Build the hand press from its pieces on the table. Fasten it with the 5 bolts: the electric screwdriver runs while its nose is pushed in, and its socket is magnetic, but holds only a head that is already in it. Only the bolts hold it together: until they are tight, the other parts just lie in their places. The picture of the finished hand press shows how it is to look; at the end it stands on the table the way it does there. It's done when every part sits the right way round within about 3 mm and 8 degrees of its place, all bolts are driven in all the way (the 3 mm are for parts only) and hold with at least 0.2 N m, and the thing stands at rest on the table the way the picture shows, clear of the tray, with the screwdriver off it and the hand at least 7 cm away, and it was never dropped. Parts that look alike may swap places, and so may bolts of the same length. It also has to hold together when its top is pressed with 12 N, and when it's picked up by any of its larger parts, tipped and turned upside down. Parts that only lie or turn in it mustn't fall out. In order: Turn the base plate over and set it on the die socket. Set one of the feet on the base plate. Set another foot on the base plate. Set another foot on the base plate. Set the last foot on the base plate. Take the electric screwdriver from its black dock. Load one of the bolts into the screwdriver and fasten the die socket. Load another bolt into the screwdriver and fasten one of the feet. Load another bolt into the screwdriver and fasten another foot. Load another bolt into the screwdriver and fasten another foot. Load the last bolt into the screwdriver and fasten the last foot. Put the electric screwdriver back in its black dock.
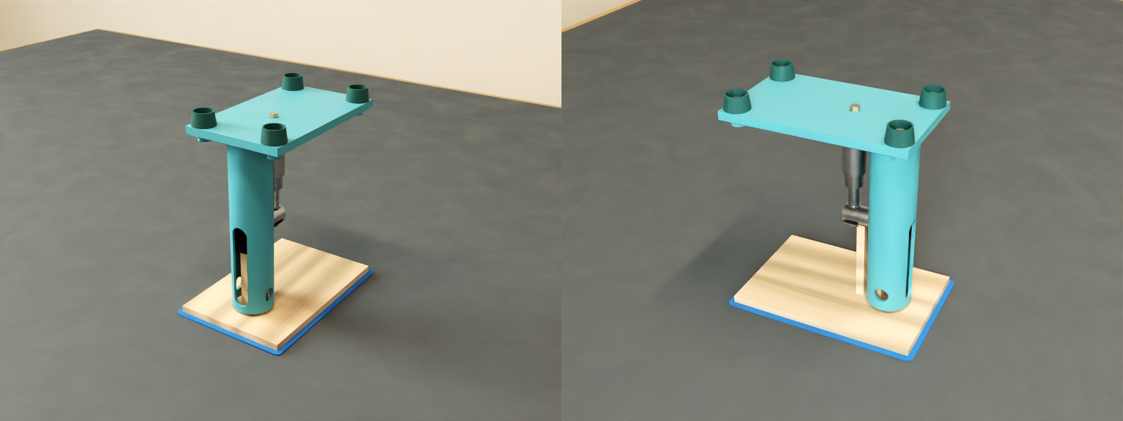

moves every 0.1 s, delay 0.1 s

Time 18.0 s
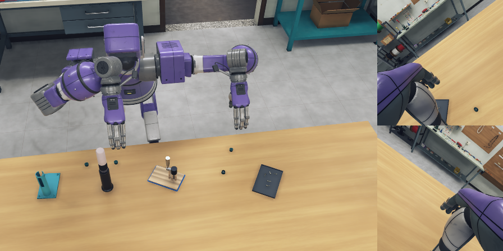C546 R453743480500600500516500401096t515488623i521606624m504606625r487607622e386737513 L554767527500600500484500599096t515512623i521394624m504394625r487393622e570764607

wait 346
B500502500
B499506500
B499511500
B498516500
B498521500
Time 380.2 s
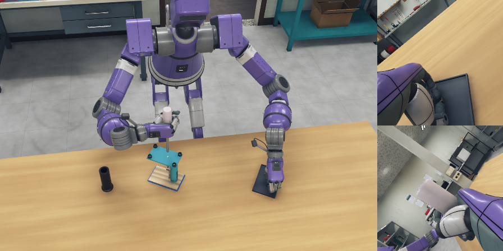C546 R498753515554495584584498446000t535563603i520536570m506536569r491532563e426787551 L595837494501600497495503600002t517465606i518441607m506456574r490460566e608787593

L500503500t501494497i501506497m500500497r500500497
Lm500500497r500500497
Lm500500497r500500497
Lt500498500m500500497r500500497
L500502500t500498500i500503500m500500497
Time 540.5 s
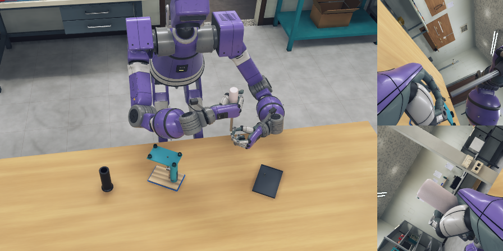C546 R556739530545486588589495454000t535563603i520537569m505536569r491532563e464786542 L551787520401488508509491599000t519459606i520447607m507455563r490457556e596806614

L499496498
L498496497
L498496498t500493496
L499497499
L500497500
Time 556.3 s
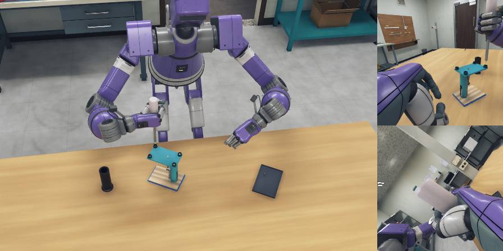C546 R484754529544496590590498456000t535563603i520537569m505536569r491532563e417790560 L549793515446584511552523582003t518466607i519441608m506457574r490459566e607789594

hold
hold
Rm500510488
hold
Rr499509493
hold
Rm501510488
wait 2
Rr499509492
Ri501509487
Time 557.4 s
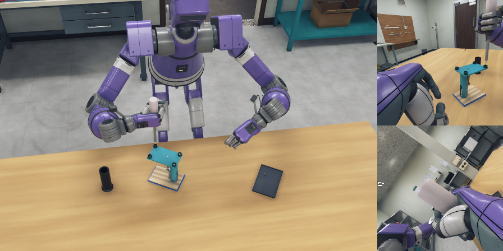C546 R484754529544496590590498456000t535563603i520537569m506536569r491533563e417790560 L549793515446584511552523582003t518466607i519441608m506457574r490459566e607789594

hold
hold
hold
hold
Rm500510488
Rr500509492
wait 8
Rm499510488r499509491
hold
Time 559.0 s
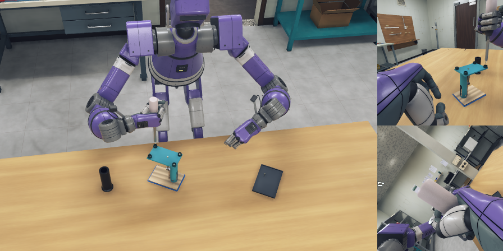C546 R484754529544496590590498456000t535563603i520537569m505536569r491532563e417790560 L549793515446584511552523582003t518466607i519441608m506457574r490459566e607789594

hold
hold
hold
Rm500510489
Rr499509492
hold
hold
Rm501510489
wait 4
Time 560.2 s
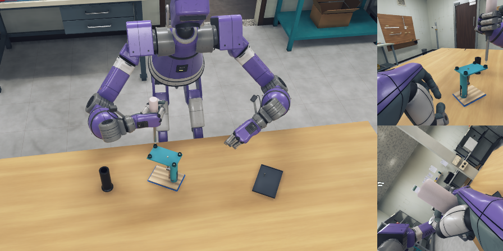C546 R484754529544496590590498456000t535563603i520537569m506536569r491532563e417790560 L549793515446584511552523582003t518466607i519441608m506457574r490459566e607789594

hold
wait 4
R500501500
R500503500
R500505500
R500506500i502509487m500509488
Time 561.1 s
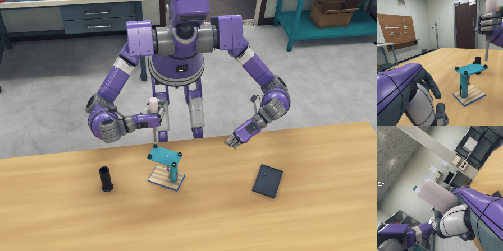C546 R484755529544496590590498456000t535563603i520537569m506536569r491532563e417790560 L549793515446584511552523582003t518466607i519441608m506457574r490459566e607789594

R499505500
R499503501
hold
R500500500
Rr500509492
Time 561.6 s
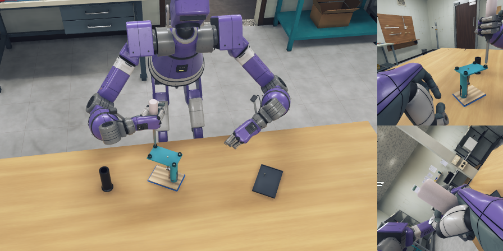C546 R484757530544496590590498456000t535563603i520537569m506536568r491532563e417791561 L549793515446584511552523582003t518466607i519441608m506457574r490459566e607789594

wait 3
Rm499510489
hold
hold
Rr499509492
hold
hold
Ri501509487m500510489
hold
hold
Rm501510488
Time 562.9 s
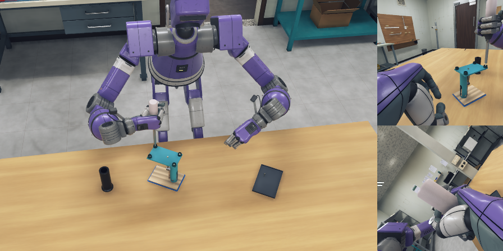C546 R484757529544496590590498456000t535563603i520537569m505536569r491532563e417791561 L549793515446584511552523582003t518466607i519441608m506457574r490459566e607789594

hold
hold
hold
hold
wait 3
R501501500
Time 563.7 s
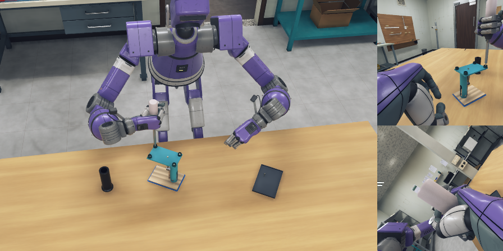C546 R484757529544496590590498456000t535563603i520537569m506536569r491532563e417791561 L549793515446584511552523582003t518466607i519441608m506457574r490459566e607789594

R501502500
R501503500
Rm500510488
R500501499
hold
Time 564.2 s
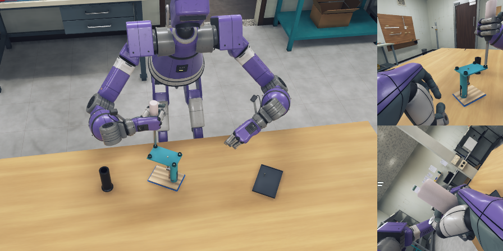C546 R484758529544496590590498456000t535563603i520537569m506536569r491532563e417792561 L549793515446584511552523582003t518466607i519441608m506457574r490459566e607789594

R501501499
R501501499
R500501500
R500501500
R500501500
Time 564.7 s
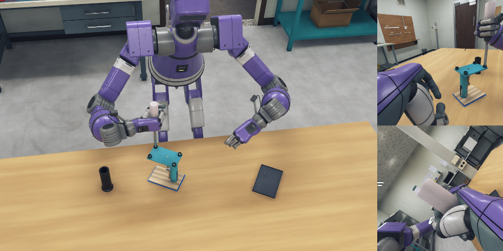C546 R484759529544496590590498456000t535563603i520537569m506536569r491532563e417792561 L549793515446584511552523582003t518466607i519441608m506457574r490459566e607789594

hold
hold
Rm499510489
hold
hold
hold
hold
Rr499509492
Rm500510488
hold
hold
Rm501510488
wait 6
R500500501
R501501502
R501502502
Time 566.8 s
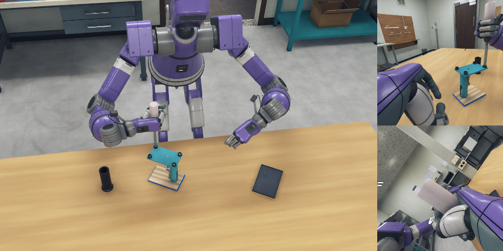C546 R484759529544496590590498456000t535563603i520537569m506536569r491532563e417792561 L549793515446584511552523582003t518466607i519441608m506457574r490459566e607789594

R501502501
R500503500
R500503500
hold
hold
